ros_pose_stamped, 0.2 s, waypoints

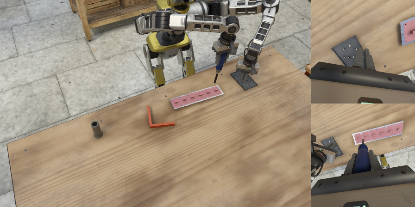R 432 54 1024, 0 0 -100, 0 -100 0, 32. L 434 243 818, 6 -5 -100, -57 -82 1, 6. Base. Camera 1167 -568 1876, -56 21 -80, 35 94 0
right_pose: {position: {x: 0.4323, y: 0.0539, z: 1.0236}, orientation: {x: 1.000, y: 0.001, z: -0.001, w: 0.000}}
right_gripper: {position: 0.0319}
left_pose: {position: {x: 0.4341, y: 0.2432, z: 0.8176}, orientation: {x: 0.954, y: -0.296, z: 0.035, w: 0.015}}
left_gripper: {position: 0.0060}
base: {forward: 0.0000, left: 0.0000, turn_left: 0.000}

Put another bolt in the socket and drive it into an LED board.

right_pose: {position: {x: 0.4324, y: 0.0531, z: 1.0247}, orientation: {x: 1.000, y: 0.001, z: -0.001, w: 0.000}}
right_gripper: {position: 0.0000}
left_pose: {position: {x: 0.4360, y: 0.2871, z: 0.8086}, orientation: {x: 0.977, y: -0.212, z: 0.015, w: 0.006}}
left_gripper: {position: 0.0080}
